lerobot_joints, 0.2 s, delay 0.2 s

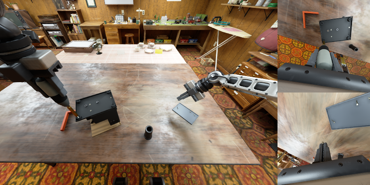R joints 76 58 -98 81 -60 53 60, 498 -256 122, 12 55 -83, -77 -48 -43, 2. L joints 113 69 -89 126 -69 103 65, 321 262 357, 0 0 -100, 9 -100 0, 37. Torso joints 450. Base. Head 0 46. Camera 121 0 564, 70 0 -72, 0 -100 0
{"right_j1.pos": 76.0, "right_j2.pos": 57.8, "right_j3.pos": -98.0, "right_j4.pos": 80.9, "right_j5.pos": -60.4, "right_j6.pos": 52.7, "right_j7.pos": 60.1, "right_grip.pos": 2, "left_j1.pos": 113.3, "left_j2.pos": 68.8, "left_j3.pos": -89.0, "left_j4.pos": 126.2, "left_j5.pos": -69.4, "left_j6.pos": 103.0, "left_j7.pos": 65.0, "left_grip.pos": 34, "t1.pos": 449.5, "forward.pos": 0.0, "left.pos": 0.0, "turn_left.pos": 0.0, "pan.pos": 0.0, "tilt.pos": 45.9}

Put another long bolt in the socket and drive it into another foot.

{"right_j1.pos": 71.8, "right_j2.pos": 59.8, "right_j3.pos": -90.3, "right_j4.pos": 91.1, "right_j5.pos": -59.8, "right_j6.pos": 49.6, "right_j7.pos": 22.1, "right_grip.pos": 0, "left_j1.pos": 113.2, "left_j2.pos": 68.9, "left_j3.pos": -89.0, "left_j4.pos": 126.3, "left_j5.pos": -69.4, "left_j6.pos": 103.0, "left_j7.pos": 65.0, "left_grip.pos": 24, "t1.pos": 450.8, "forward.pos": -0.1, "left.pos": 0.0, "turn_left.pos": 0.0, "pan.pos": 0.0, "tilt.pos": 45.9}
